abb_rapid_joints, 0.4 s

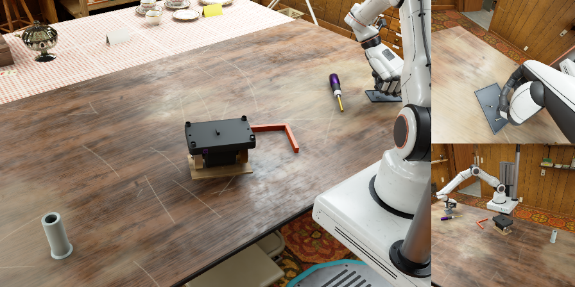R joints 38 45 81 -59 98 123, 433 -451 16, 0 -13 -99, -100 -6 0, 0, tips 25 59 154, 27 74 156, 10 64 89, -14 61 80, -32 59 72. Torso joints 428. Camera -271 785 766, 66 -46 -60, -58 -82 0
MoveAbsJ [37.7,45.2,80.5,-58.8,97.6,123.0], vmax, fine, tool0;
g_MoveTo 0.0;
Set_thumb [24.9,58.6,154.2];
Set_index [26.8,74.3,156.1];
Set_middle [9.5,63.7,89.1];
Set_ring [-14.3,61.0,79.6];
Set_little [-31.6,59.2,72.5];
Set_torso [428.0];

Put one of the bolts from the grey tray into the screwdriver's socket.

MoveAbsJ [32.6,39.5,89.8,-58.3,96.0,113.7], vmax, fine, tool0;
Set_thumb [25.9,63.1,152.1];
Set_index [27.6,71.7,154.7];
Set_middle [9.5,63.8,89.7];
Set_ring [-14.2,61.0,79.4];
Set_little [-31.1,59.1,72.4];
